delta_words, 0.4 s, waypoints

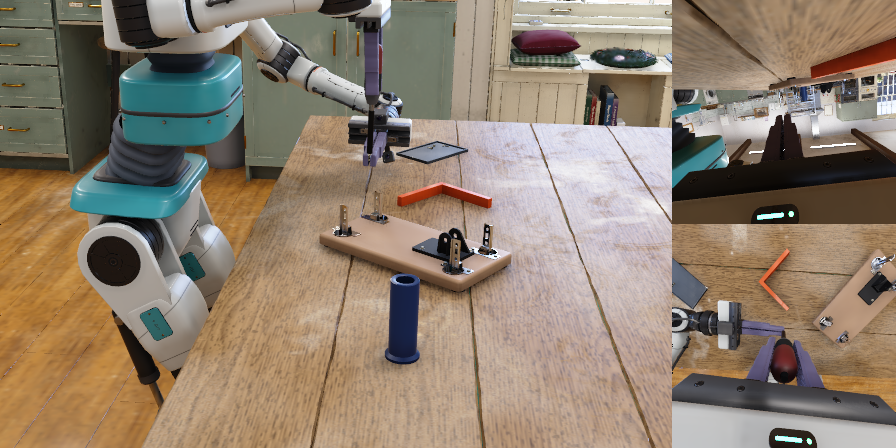R 76 383 1698, 3 100 -1, -19 0 -98, 33. L 72 531 1710, -18 12 -98, 98 0 -18, 3. Base. Camera 619, 0 36 93, 100 -1 0

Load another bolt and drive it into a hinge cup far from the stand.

R left 1 down 1 away 1 close 33 L right 1 up 1 tipnear 2 tipleft 1 open 3 B500500500
